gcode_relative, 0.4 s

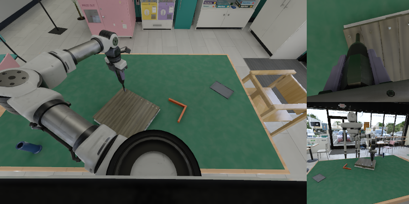R 746 201 189, 0 1 -100, -54 -84 -1, 34. Base. Camera 238 0 704, 54 0 -84, 1 -100 0

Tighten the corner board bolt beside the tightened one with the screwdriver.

G91 G1 X0.7 Y0.1 Z-0.6 A0.0 B0.0 C0.0 S23.9
